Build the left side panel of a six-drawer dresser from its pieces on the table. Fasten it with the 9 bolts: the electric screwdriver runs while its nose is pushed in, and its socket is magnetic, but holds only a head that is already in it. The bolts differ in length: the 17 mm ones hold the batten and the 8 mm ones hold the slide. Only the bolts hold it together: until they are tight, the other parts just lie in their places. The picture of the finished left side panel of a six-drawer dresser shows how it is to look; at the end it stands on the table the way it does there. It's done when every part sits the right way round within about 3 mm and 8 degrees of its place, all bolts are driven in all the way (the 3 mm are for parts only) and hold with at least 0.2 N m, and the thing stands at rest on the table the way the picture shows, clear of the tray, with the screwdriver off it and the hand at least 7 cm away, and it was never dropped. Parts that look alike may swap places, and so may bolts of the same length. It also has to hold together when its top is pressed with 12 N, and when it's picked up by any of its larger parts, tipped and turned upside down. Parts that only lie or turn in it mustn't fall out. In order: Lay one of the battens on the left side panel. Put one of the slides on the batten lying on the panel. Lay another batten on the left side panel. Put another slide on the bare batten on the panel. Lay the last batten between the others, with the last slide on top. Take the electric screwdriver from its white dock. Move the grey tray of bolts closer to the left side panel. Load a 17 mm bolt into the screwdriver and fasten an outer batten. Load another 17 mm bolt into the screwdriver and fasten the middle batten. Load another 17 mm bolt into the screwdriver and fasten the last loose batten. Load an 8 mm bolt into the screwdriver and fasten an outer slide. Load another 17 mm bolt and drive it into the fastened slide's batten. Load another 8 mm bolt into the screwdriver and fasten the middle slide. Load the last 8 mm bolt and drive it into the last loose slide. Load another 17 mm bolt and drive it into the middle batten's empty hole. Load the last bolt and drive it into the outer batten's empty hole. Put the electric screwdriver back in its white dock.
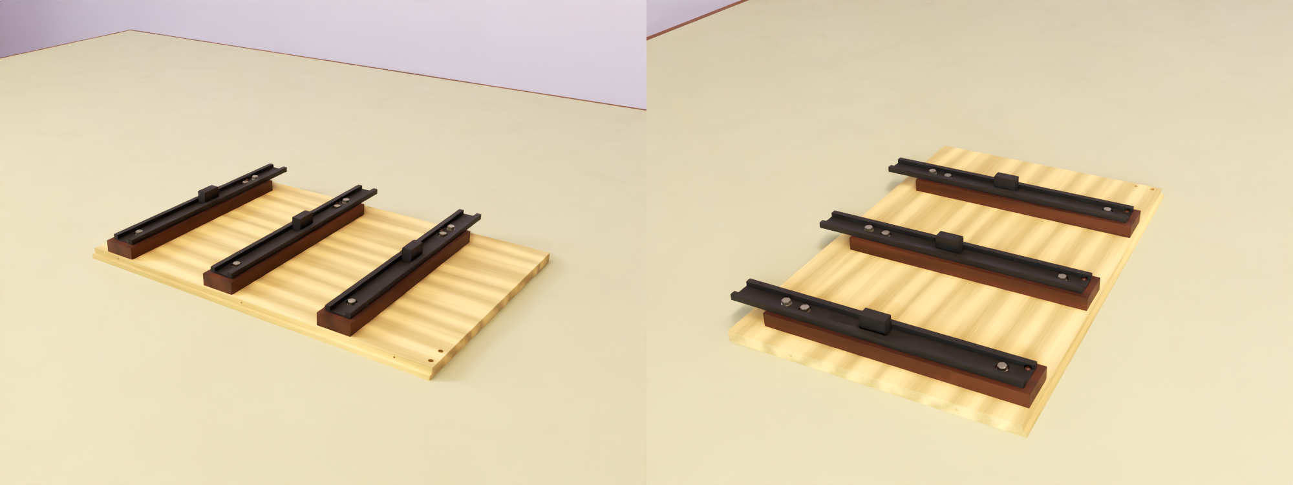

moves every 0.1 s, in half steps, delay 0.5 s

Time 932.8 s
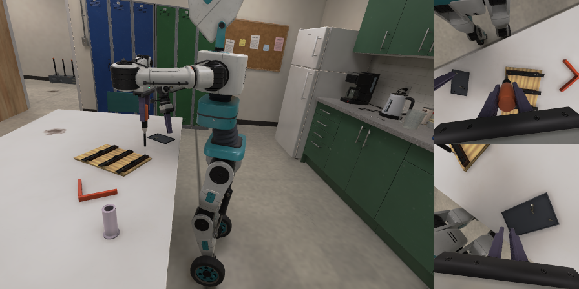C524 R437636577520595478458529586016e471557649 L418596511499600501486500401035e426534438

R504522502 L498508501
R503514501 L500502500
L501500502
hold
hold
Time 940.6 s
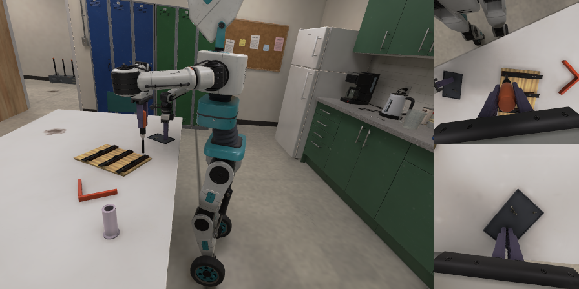C524 R430648579500600500492500600006e468562643 L417603508500600499486499401035e429538434

R510484501
R520476501501498502500
R523484502501498502503
R520496501500498500500
R512502499e501494504
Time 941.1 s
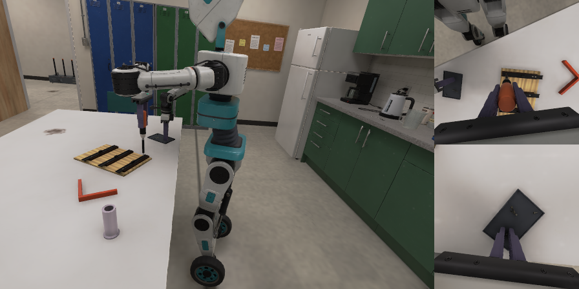C524 R430648580500600499492501600012e468562643 L417603508500600499486499401035e429538434

R504502499499500498495
hold
R500500500500500500500
hold
hold
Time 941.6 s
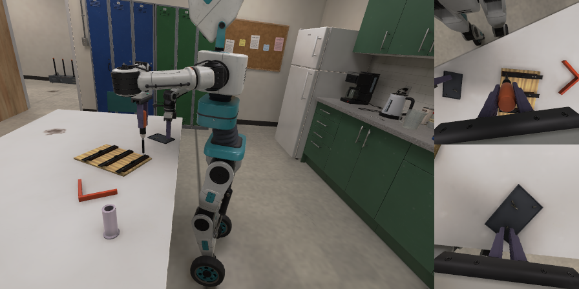C524 R435645580499600500491500600015e470561645 L417603508500600499486499401035e429538434

hold
hold
hold
hold
hold
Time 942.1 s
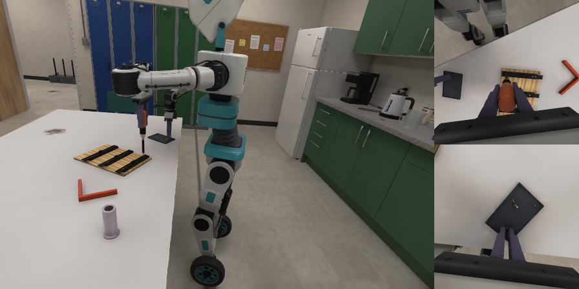C524 R435645580500600499491501600009e469561645 L417603508500600499486499401035e429538434

hold
hold
hold
hold
hold
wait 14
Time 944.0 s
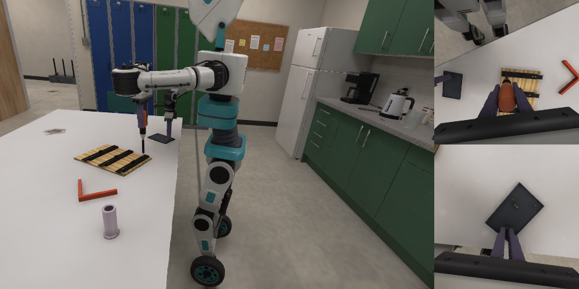C524 R435645580500600499491501600009e469561645 L417603508500600499486499401035e429538434

hold
hold
hold
hold
hold
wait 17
